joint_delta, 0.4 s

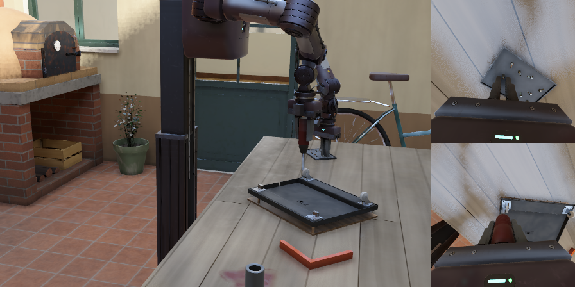R joints 85 23 -114 109 -68 -15 117, 363 -65 950, 3 -2 -100, 84 -53 3, 35. L joints 77 43 -143 76 -27 1 -172, 417 369 775, 2 2 -100, -85 53 -1, 10. Torso joints 879. Base. Camera 518 -1747 1367, -26 93 -26, 96 27 1

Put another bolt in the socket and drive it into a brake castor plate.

R500497502495497503499465 L496498501497504498500501 B500500500
